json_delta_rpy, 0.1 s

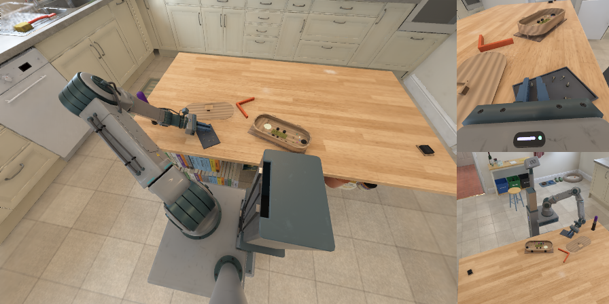R 140 -445 24, -87 -24 -44, -27 96 0, 14. Base. Head -80 58. Camera -65 82 667, 9 -52 -85, -99 -17 0

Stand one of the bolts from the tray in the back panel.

{"arm": {"position": {"x": 0.2, "y": -1.0, "z": -2.2}}}
